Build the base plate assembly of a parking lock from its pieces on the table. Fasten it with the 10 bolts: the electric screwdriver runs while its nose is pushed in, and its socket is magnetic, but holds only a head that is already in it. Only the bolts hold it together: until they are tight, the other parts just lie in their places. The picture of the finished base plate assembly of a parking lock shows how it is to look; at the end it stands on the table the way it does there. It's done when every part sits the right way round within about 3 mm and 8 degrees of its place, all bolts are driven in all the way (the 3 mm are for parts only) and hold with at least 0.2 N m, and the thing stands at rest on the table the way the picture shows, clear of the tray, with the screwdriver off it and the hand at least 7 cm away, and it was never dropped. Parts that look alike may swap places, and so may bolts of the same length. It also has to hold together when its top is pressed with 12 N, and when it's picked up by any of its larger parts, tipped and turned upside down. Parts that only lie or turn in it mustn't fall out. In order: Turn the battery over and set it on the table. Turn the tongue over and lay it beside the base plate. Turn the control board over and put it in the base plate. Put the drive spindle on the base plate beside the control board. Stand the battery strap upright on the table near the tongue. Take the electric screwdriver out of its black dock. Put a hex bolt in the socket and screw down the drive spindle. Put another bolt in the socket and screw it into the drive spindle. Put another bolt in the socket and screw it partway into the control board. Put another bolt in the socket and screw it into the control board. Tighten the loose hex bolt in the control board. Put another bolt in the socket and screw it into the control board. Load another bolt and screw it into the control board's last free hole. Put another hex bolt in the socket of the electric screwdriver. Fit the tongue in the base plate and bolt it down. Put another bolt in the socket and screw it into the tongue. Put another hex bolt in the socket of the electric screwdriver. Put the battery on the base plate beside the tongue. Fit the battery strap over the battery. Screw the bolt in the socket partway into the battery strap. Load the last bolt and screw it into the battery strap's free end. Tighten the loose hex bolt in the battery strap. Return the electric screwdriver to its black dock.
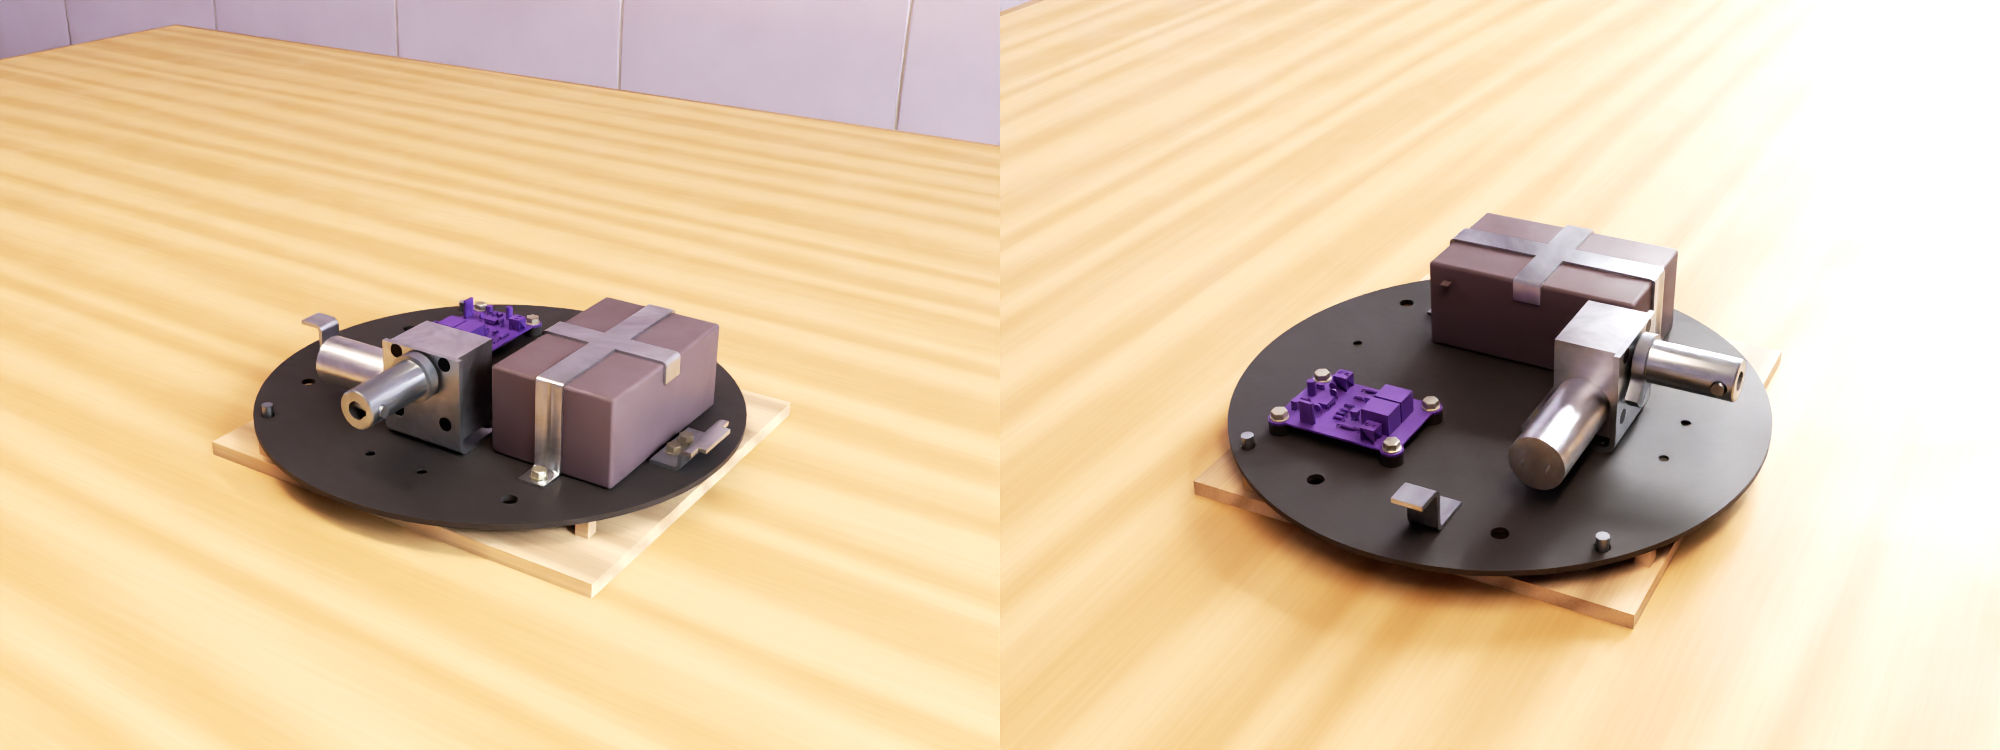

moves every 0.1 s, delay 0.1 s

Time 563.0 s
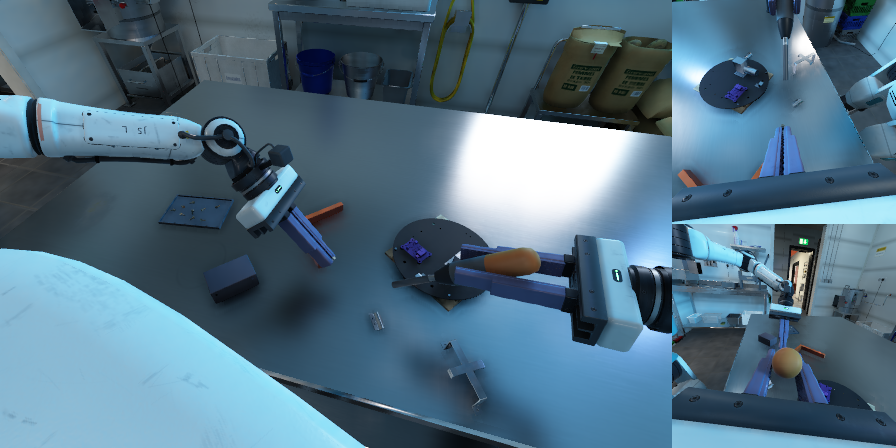C547 R540588314413526541544506590034e617563214 L499615333562573472468491406003e395537318 E533548

R493506501 L534507481502504486500
R495504502 L524512486502503490500e512509508
R497503501 L518515491501501495500
R499502500 L513514495500500498500
R500501500 L509510496
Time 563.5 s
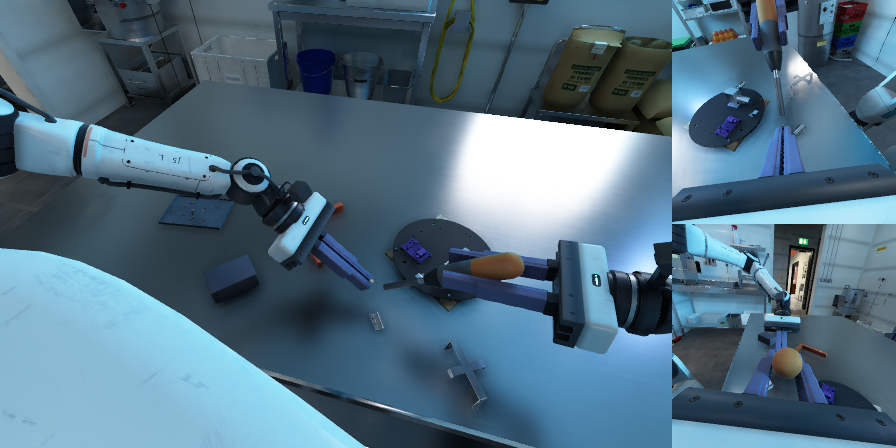C547 R538592315413526541544506590034e616565215 L515620324573561469461500408003e402543322 E533547

L505505498
L502502499
hold
hold
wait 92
R499501501
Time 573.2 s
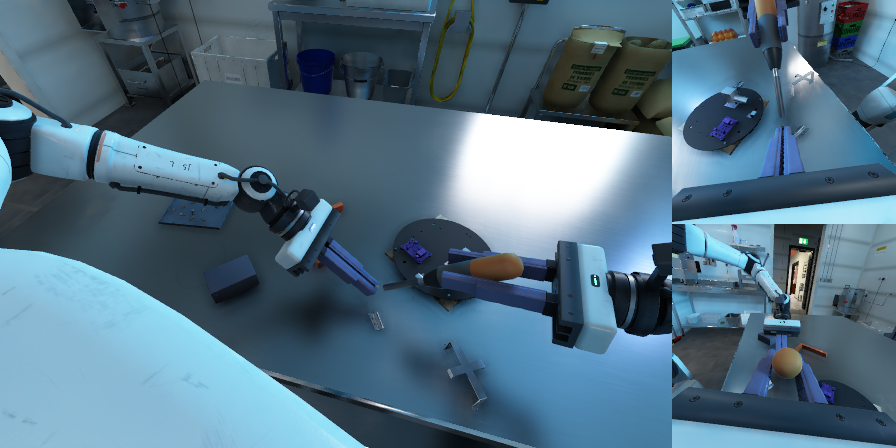C547 R538592315413526541544506590034e616565215 L517622324573561469461500408003e404545324 E533547

R498502501
R498504502
R497505503
R496505502
R496504501
